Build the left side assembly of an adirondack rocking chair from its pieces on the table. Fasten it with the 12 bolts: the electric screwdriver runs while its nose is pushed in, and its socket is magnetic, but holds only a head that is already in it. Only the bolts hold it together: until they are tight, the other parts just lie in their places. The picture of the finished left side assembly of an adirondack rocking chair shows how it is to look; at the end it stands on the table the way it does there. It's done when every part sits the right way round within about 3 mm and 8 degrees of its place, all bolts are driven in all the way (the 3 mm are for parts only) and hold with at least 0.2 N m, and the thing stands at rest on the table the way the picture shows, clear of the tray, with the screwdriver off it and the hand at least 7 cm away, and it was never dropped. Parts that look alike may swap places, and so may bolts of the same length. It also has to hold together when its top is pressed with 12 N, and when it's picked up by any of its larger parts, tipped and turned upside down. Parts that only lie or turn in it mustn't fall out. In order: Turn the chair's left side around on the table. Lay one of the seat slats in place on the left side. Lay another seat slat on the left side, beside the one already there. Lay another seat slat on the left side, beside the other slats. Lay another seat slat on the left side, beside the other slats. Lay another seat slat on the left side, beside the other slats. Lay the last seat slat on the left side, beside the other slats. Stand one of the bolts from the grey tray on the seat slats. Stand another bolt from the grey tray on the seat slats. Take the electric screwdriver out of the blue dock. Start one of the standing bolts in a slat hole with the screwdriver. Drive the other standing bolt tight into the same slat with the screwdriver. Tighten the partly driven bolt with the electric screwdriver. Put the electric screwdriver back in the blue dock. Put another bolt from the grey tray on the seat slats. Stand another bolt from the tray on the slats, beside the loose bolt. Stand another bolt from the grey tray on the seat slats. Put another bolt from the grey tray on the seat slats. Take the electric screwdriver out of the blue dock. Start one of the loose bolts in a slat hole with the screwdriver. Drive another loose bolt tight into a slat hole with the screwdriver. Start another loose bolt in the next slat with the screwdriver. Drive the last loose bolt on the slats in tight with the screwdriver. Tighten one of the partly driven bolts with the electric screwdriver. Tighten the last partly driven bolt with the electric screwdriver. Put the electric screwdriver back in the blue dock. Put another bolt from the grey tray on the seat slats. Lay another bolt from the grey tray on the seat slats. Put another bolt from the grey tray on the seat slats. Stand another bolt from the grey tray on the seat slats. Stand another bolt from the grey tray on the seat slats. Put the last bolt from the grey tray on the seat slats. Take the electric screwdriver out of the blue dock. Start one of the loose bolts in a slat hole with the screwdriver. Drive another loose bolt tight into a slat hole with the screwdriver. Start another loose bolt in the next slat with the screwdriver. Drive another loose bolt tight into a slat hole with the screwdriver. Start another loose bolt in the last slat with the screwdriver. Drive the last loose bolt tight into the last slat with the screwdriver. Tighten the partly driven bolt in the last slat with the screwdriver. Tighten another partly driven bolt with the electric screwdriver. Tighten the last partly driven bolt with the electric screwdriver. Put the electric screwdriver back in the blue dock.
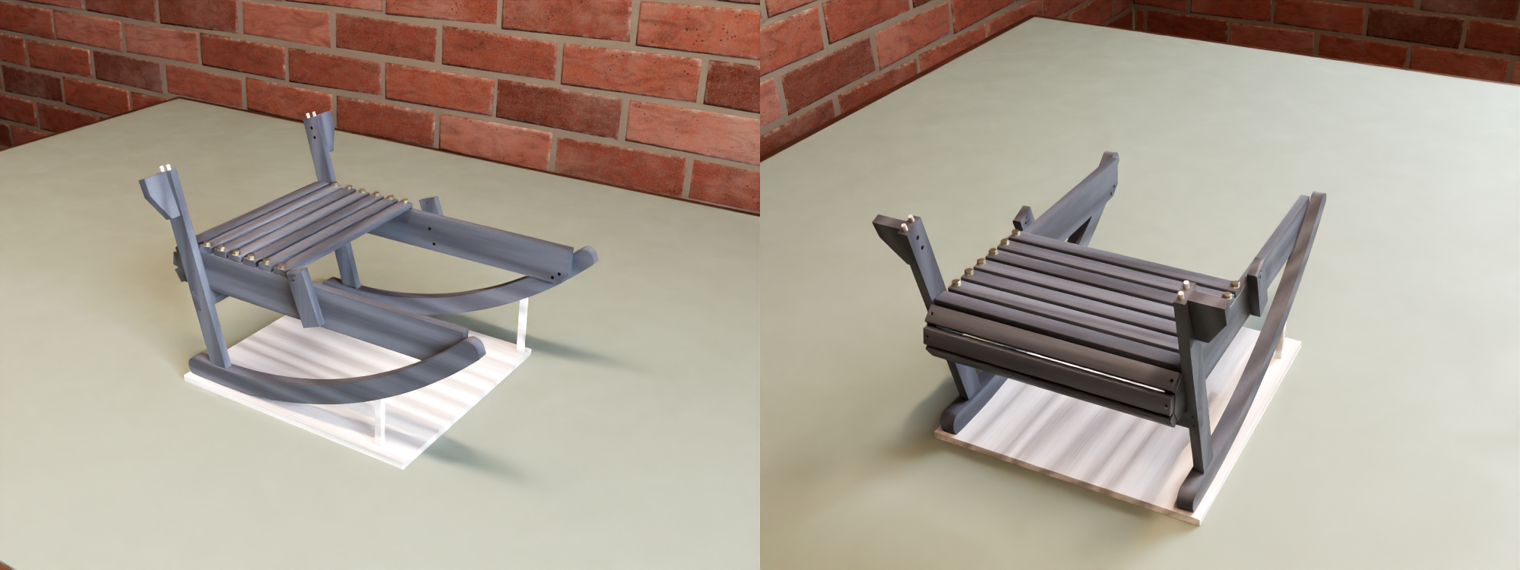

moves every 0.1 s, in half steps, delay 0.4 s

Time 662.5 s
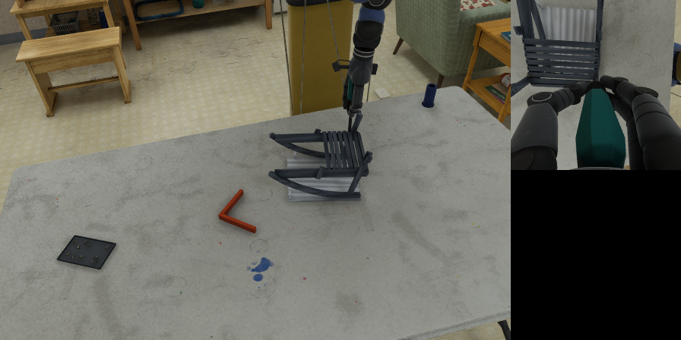C542 R562703549489599501503500600018t500476676i515515677m485518677e480571581

hold
R500496503
R500492500503500500500
R501494487517500500500
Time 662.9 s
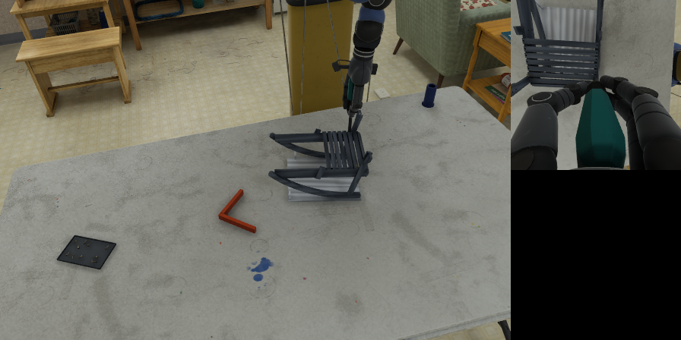C542 R562703549489599501503500600018t500476676i515515677m485518677e480571581

R502498472531500499500e549498489
R502502463538500500500e577492485
R503504465538500500500e594506485
R502508466538500500500e611514484
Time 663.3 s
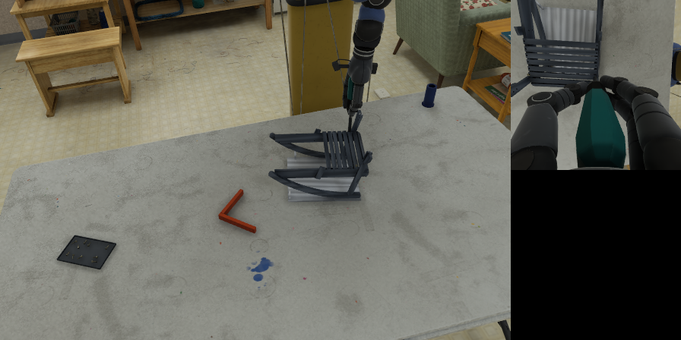C542 R562702549489599502503499600018t500476676i515515677m485518677e479570581

R501510467535500500500e623522487
R502504480521500501500
R501496496
hold
